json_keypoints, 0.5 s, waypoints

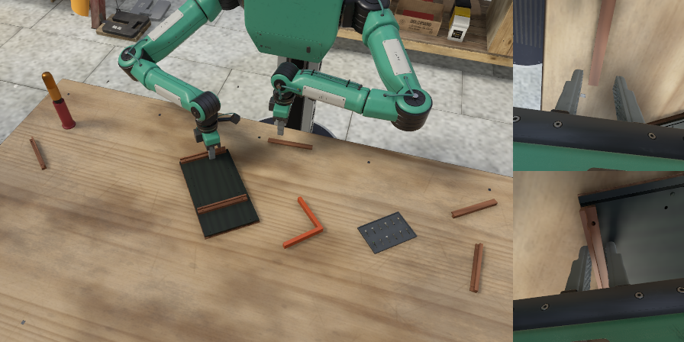R 529 -158 27, 1 1 -100, 79 61 1, 18. L 397 53 87, 0 0 -100, 100 7 0, 37. Base. Camera 1424 278 1122, -61 -19 -77, -30 96 0
{"right": {"points": [527.9, -158.2, 147.0, 513.7, -169.2, 26.8, 544.0, -145.9, 27.2]}, "left": {"points": [397.3, 52.8, 207.0, 425.8, 54.8, 87.0, 368.8, 51.1, 87.0]}, "base": [0.0, 0.0, 0.000]}

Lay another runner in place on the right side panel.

{"right": {"points": [528.5, -158.5, 197.7, 514.2, -169.6, 77.6, 544.4, -146.4, 77.9]}, "left": {"points": [396.6, 54.3, 140.1, 422.1, 56.1, 20.0, 370.1, 53.1, 20.2]}, "base": [-0.1, -0.1, 0.000]}
